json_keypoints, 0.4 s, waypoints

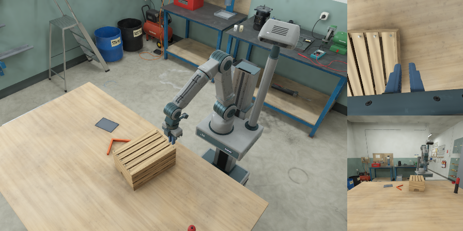R 475 -75 283, -1 0 -100, 12 99 0, 13. Base. Camera 1192 528 1351, -56 -47 -68, -65 76 2
{"arm": {"points": [475.9, -74.4, 403.0, 473.3, -91.0, 283.1, 477.1, -58.3, 283.0]}, "base": [0.0, 0.0, 0.000]}

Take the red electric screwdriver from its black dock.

{"arm": {"points": [478.1, -46.2, 403.0, 476.5, -62.9, 283.1, 478.1, -30.0, 283.0]}, "base": [3.3, 0.0, -0.011]}
